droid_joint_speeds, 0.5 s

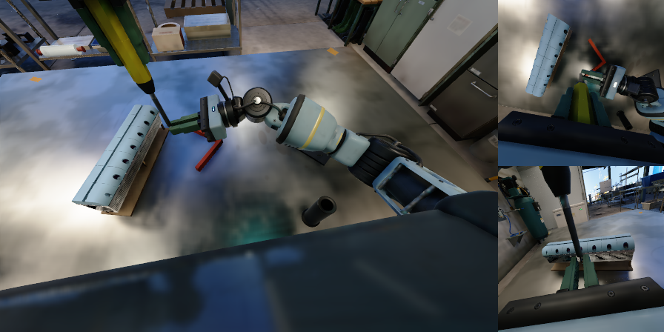R joints 90 19 -64 89 -65 37 -56, 533 118 901, 0 99 -16, 100 0 0, 10. L joints 149 26 -90 82 112 -104 58, 537 132 1066, -1 -1 -100, 0 -100 1, 30. Torso joints 320. Base. Camera 209 -11 1205, 51 -9 -85, -17 -99 0

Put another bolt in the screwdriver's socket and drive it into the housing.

[0.12, 0.33, -0.05, 0.21, -0.11, 0.24, -0.15, 0.91, -0.02, 0.10, -0.02, -0.17, -0.08, -0.06, -0.27, 1.00, 0.000, 0.000, 0.000, 0.000]
